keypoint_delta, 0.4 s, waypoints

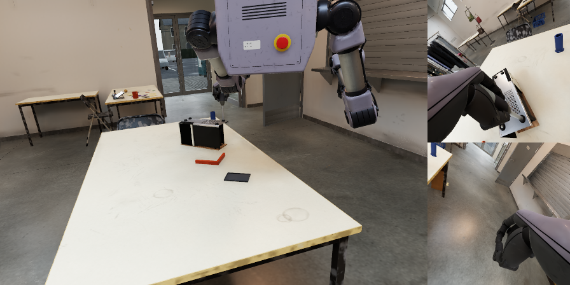R 606 281 1322, 0 100 1, 24 -1 97, 0, tips 16 41 108, 21 51 108, 5 44 69, -11 41 61, -27 38 55. L 24 294 1635, -2 100 0, 91 2 -42, 25, tips 16 -19 124, 21 -57 125, 5 -60 125, -12 -44 59, -28 -40 51. Base. Camera 591, -2 33 94, 100 7 0

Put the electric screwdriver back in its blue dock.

R500500499500501499500501499t500500500i500500499m500500499r500500499l500500499 L501510497485499504512499492t504457483i498521490m500521488r500500498l500500500
